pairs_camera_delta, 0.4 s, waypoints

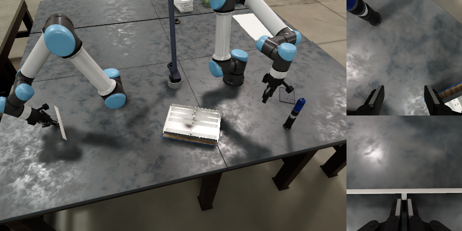R -711 40 1371, 52 34 78, 46 66 -59, 6. L 502 -100 1228, -1 67 74, -66 55 -51, 60. Camera 1076, 0 -67 -74

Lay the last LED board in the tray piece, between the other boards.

R: position x=+4 y=+1 z=-5 rotation rx=-1.5 ry=-1.8 rz=+1.0 grip=-3 | L: position x=+0 y=+0 z=+0
